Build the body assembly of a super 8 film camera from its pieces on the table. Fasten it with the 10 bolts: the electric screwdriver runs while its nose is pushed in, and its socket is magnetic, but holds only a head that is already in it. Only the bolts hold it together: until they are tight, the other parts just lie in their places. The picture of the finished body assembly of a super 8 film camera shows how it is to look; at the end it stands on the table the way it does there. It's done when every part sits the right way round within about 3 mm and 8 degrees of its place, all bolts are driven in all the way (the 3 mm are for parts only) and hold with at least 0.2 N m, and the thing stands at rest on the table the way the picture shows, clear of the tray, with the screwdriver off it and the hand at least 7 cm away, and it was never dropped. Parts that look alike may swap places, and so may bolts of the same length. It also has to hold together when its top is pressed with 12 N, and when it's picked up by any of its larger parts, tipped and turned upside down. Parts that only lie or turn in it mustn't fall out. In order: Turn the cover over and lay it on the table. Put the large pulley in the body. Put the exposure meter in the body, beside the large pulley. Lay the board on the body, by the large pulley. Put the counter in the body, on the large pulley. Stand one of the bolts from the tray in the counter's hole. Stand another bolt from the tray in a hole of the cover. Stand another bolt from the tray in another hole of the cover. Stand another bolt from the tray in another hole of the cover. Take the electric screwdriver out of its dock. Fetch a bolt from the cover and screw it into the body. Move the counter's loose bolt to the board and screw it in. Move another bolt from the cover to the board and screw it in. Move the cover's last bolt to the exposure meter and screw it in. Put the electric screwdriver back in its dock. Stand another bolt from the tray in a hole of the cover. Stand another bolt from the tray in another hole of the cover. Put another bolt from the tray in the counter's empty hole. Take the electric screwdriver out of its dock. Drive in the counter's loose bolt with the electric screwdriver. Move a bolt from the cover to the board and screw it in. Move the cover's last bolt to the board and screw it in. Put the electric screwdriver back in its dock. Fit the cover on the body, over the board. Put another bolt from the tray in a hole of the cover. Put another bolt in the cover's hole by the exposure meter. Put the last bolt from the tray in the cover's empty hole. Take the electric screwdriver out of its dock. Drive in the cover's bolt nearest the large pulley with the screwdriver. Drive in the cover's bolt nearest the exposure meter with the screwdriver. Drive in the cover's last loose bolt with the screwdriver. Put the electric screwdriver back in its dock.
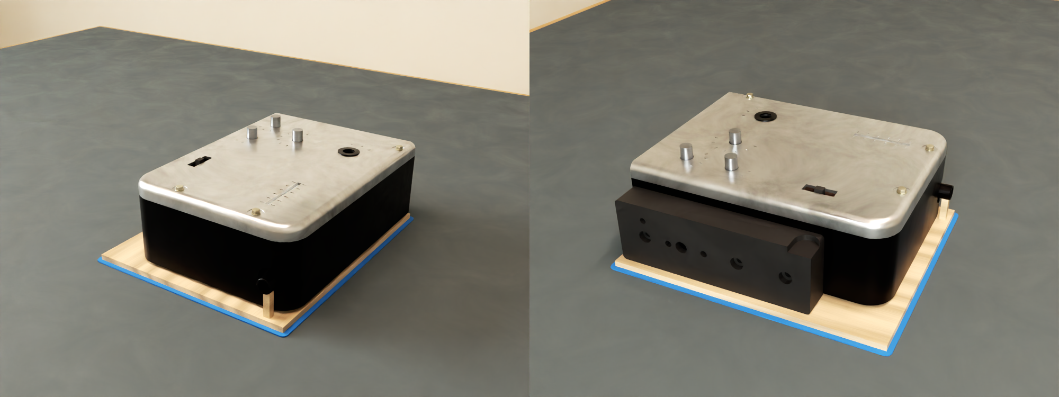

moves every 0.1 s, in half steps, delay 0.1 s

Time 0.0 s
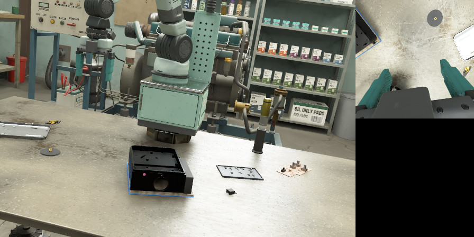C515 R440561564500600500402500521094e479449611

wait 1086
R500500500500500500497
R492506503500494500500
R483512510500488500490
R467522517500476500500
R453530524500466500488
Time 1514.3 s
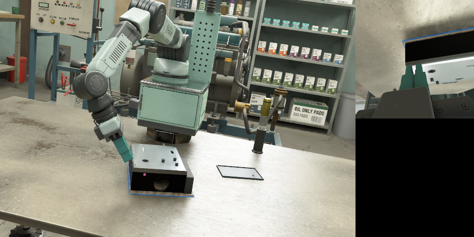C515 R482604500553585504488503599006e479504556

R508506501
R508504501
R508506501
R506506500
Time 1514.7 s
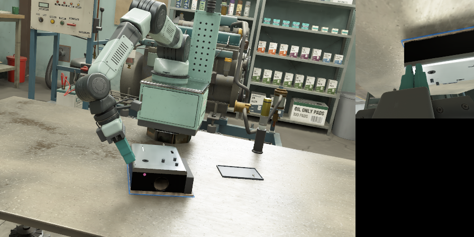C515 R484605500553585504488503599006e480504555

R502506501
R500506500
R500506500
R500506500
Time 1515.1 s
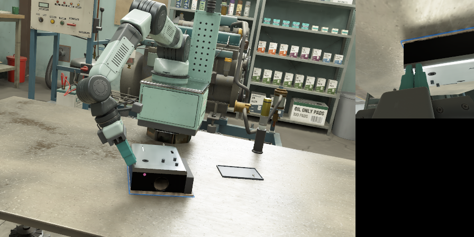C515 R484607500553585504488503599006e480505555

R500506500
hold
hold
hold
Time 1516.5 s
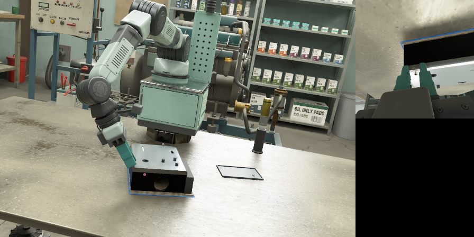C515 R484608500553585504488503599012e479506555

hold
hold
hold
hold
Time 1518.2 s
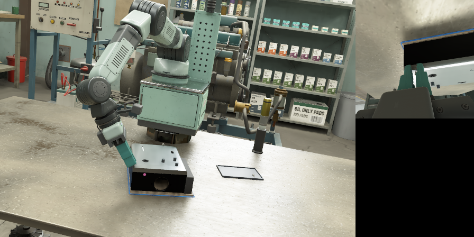C515 R484607500553585504488503599010e479505555

R496480498499498502500
R496474500500498506504
R497474501498494516500
R497484501495492528503
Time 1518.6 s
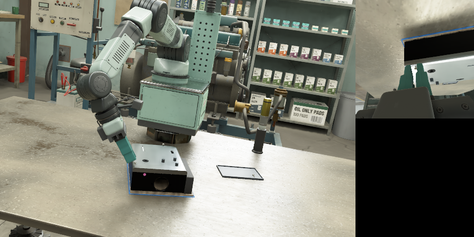C515 R483602500548588504485503599011e482500556

R503494499494488541500
R503504499493484549500
R503508499493484549500
R503508499493486543500
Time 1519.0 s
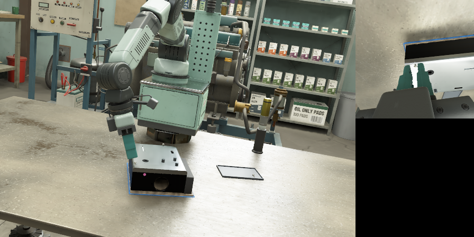C515 R483602500522598503476503597013e498493557

R503506499495490533500
R500504500498494521500
R500502500498498510500
R500502500
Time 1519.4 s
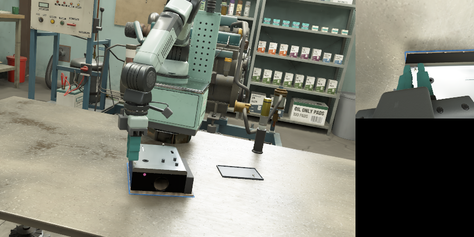C515 R484603500501600500469500595013e508492557

hold
hold
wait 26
R500502500
R500506500
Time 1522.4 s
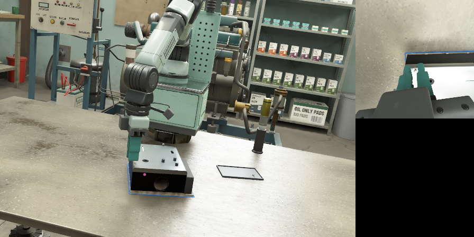C515 R484604500500600500469500595013e508492557

R500508500
R500510500
R500512500
R500510500
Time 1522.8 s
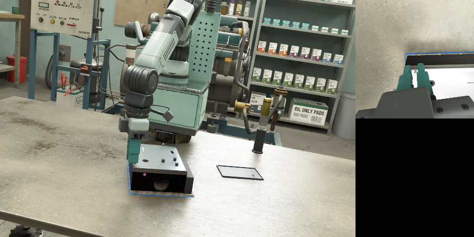C515 R484606500500600500469500595013e508493556

R500508500
R500508500
R503508499
R503508499
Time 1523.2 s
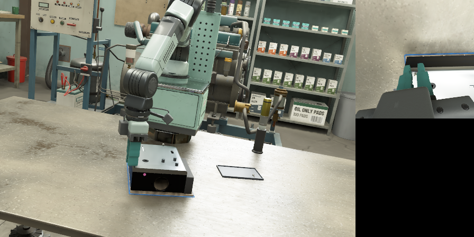C515 R484608500500600500469500595013e508494556

R500506500
R500500500
hold
hold
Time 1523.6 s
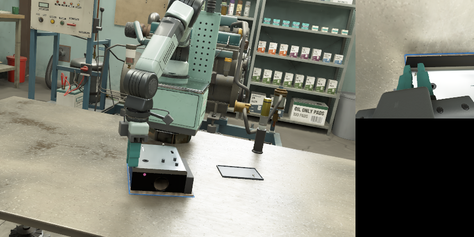C515 R484608500500600500469500595013e508494556

hold
hold
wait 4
R500500500500500500487
hold
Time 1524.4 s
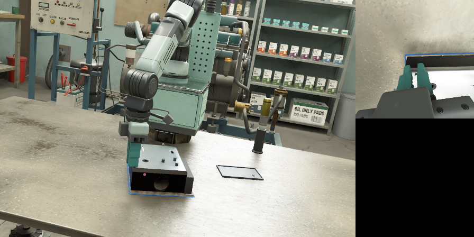C515 R484608500500600500469500595013e508494556

hold
hold
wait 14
R499498502
R499496502
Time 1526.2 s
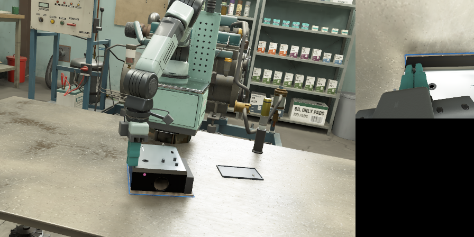C515 R484608500500600500469500595006e508494556

R500492500
R501488503
R500484504
R502482516
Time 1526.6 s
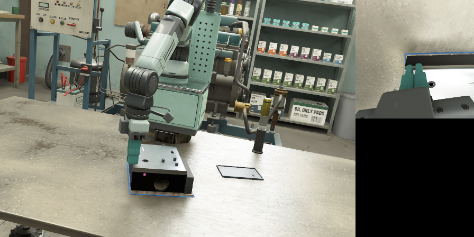C515 R484605500500600500469500595006e508492557

R501482529
R502486546
R504492562
R503498575498500499500
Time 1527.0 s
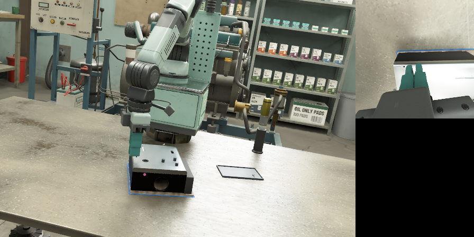C515 R485602512500600499469501595006e508484561

R502502583
R501502585
R503500581500500500500
R503498581
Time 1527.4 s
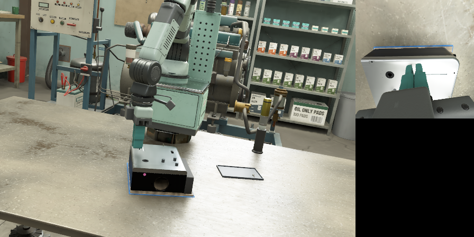C515 R485603528500600498469502595006e506475568

R504498580498500499500
R501502570
R501504555
R501506535
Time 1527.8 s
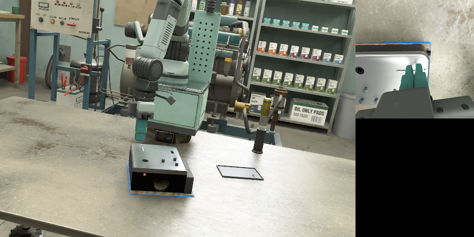C515 R485603543501600497469503595006e501469573

R499506519
hold
R499502502
hold
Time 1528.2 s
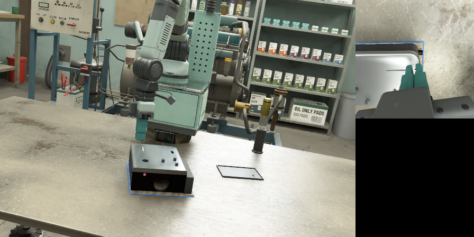C515 R485604545501600497470503595006e500469573

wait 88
R500502500
R500504500
R500506500
R501508498
R501508498
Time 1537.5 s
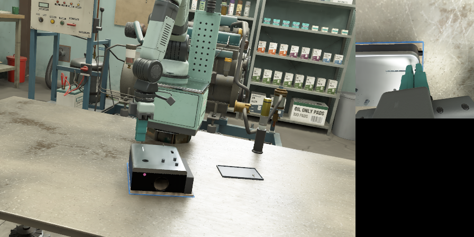C515 R485605545501600497470503595006e499470572

R500506500
R500504500
R500506500
R500506500
